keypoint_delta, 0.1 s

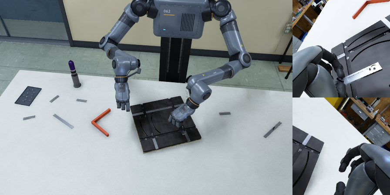R -104 943 824, 0 100 -1, 3 -1 -100, 9, tips 17 28 107, 26 65 109, 6 44 75, -13 40 67. L 156 1001 765, 1 100 1, 87 -1 48, 1, tips 17 -32 108, 25 -56 109, 6 -44 71, -13 -40 63. Base. Camera 1087, 0 73 69, 100 0 0

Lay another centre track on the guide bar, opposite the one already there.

R500500500500501505500501496t500500499i500500500m500500500r500500500 L460505510496500495504500500t501498499i500502499m500500500r500500500
